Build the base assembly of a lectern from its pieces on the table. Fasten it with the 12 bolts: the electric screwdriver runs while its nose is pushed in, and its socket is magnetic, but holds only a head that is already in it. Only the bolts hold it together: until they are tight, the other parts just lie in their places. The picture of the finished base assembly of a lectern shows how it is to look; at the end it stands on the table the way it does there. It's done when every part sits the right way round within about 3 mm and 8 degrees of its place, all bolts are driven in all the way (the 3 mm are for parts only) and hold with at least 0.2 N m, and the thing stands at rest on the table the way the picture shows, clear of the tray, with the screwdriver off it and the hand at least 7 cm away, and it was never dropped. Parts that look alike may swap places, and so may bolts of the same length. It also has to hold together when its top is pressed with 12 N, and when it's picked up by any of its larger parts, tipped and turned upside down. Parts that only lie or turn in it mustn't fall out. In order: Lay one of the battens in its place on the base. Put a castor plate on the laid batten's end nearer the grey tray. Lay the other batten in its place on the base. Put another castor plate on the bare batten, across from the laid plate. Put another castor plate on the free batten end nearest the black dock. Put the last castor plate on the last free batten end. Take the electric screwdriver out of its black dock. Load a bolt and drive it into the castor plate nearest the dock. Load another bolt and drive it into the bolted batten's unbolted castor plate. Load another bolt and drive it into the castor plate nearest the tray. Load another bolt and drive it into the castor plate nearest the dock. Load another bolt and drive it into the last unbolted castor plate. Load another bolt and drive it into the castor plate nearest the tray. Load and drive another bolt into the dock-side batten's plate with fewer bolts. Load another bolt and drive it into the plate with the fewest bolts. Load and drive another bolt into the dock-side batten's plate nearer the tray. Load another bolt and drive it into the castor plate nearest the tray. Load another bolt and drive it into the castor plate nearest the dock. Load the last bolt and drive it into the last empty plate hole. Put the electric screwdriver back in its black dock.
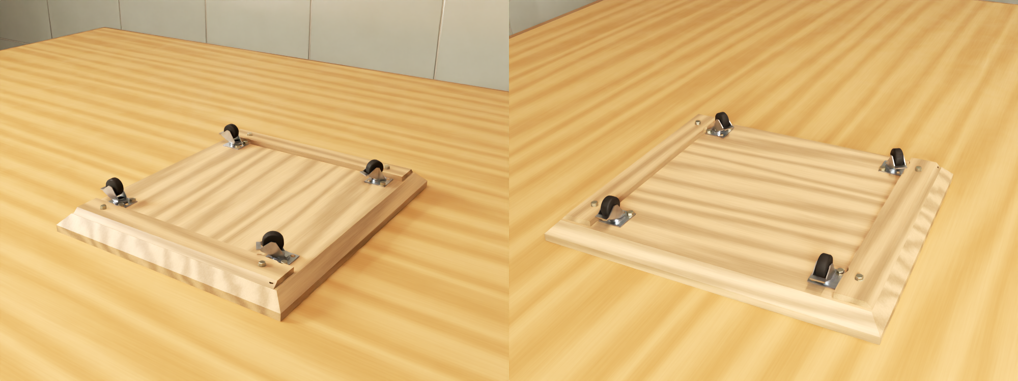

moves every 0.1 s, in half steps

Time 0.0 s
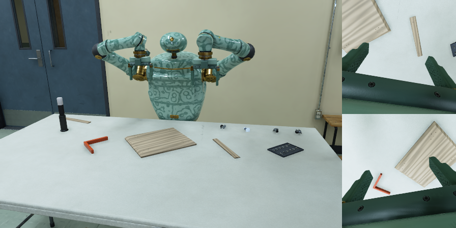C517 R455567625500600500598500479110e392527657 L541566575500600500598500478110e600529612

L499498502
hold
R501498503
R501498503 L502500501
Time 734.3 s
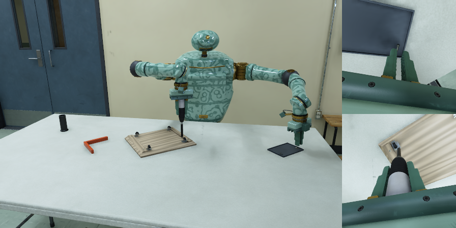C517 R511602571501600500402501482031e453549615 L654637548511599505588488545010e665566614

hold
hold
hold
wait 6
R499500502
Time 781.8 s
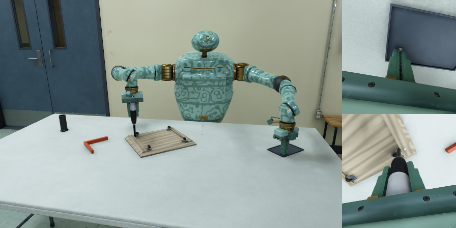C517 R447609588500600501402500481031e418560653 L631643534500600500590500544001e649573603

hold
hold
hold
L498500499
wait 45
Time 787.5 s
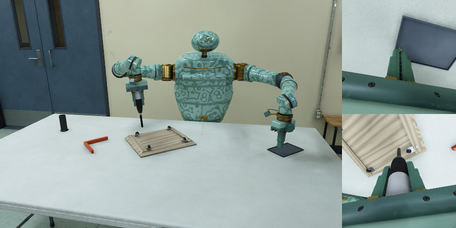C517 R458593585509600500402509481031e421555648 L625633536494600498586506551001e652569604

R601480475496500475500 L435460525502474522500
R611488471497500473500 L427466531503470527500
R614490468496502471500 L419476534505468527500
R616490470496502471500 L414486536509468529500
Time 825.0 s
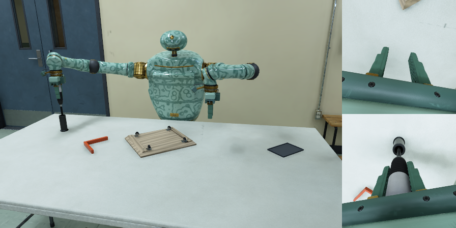C517 R332594630500600500497500600031e369555691 L547605565500600499522501598039e606555607

R501548503
R502540501500500500500
R502528501
R500514500
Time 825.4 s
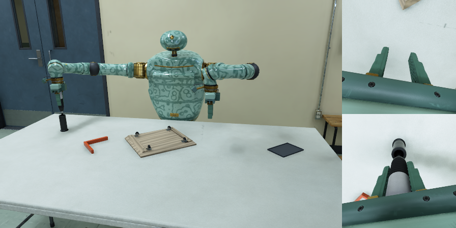C517 R332603630500600500497500600031e369558692 L547605565500600499522501598039e606555607

R499502502
R499498502
hold
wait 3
R499502502
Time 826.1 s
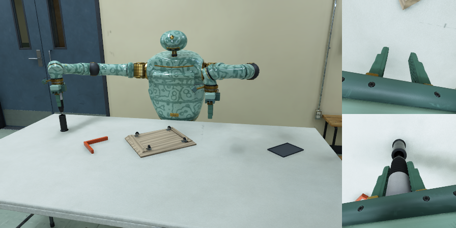C517 R332604630500600500497500600031e369559692 L547605565500600499522501598039e606555607

R497506501
R499508502
R501508503
R501508503
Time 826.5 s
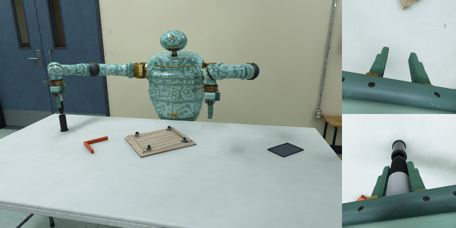C517 R332606630500600500497500600031e368559692 L547605565500600499522501598039e606555607

R500508500
R500508500
R502508501
R502508501
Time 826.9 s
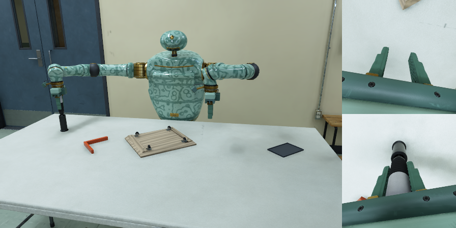C517 R332609630500600500497500600031e368560693 L547605565500600499522501598039e606555607

R500508500
R500508500
R501506503
R502504501500500500500
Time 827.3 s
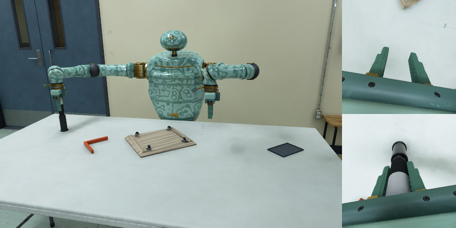C517 R332611630500600500497500600031e368561693 L547605565500600499522501598039e606555607

R502504501
R502504501
R500506500
R500506500
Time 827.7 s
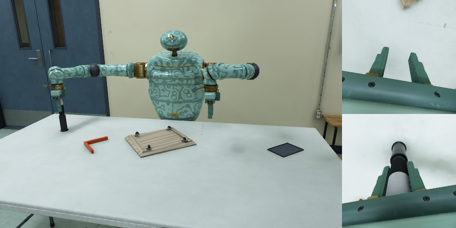C517 R332612630500600500497500600031e368561693 L547605565500600499522501598039e606555607

R500498500
hold
hold
hold
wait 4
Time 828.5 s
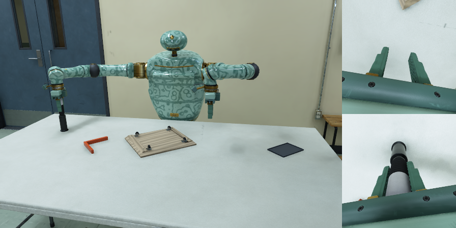C517 R332612630500600500497500600031e368561692 L547605565500600499522501598039e606555607

R501500498500500500529
hold
hold
hold
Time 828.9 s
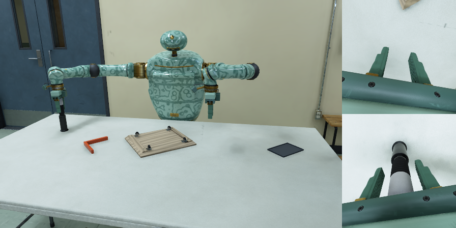C517 R332612630500600500497500600060e368561692 L547605565500600499522501598039e606555607

hold
R499492502
R499482502
R499466502
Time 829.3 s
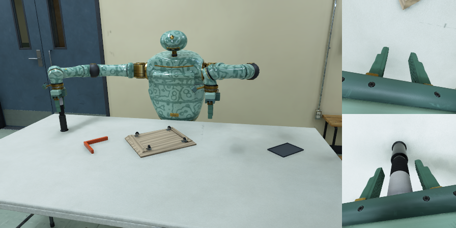C517 R332611630501600500497500600060e368561692 L547605565500600499522501598039e606555607

R499448502
R499432502
R502418501
R503412499
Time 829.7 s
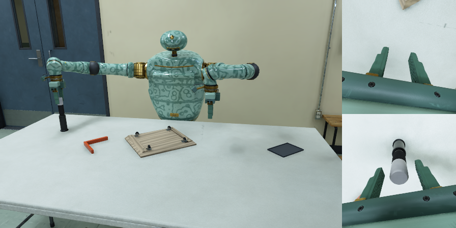C517 R331597630500600500497500600060e369556691 L547605565500600499522501598039e606555607

R503412499
R500428500
R500452500
R500476500500500500500
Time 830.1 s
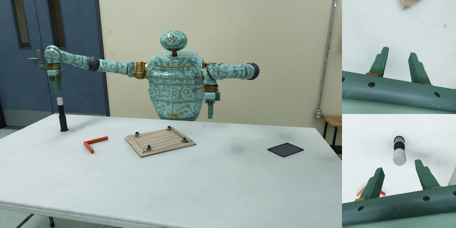C517 R332582630500600500497500600060e370549687 L547605565500600499522501598039e606555607

hold
hold
hold
hold
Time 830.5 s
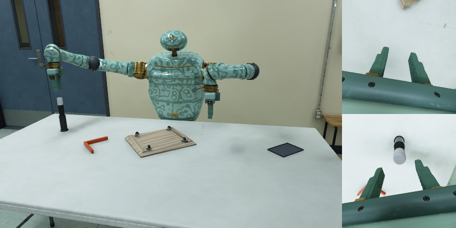C517 R332581630500600500497500600060e371549686 L547605565500600499522501598039e606555607

hold
hold
hold
hold
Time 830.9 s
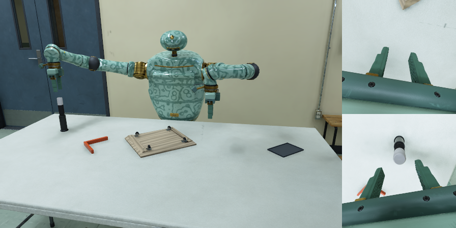C517 R332581630500600500497500600060e371549686 L547605565500600499522501598039e606555607

done
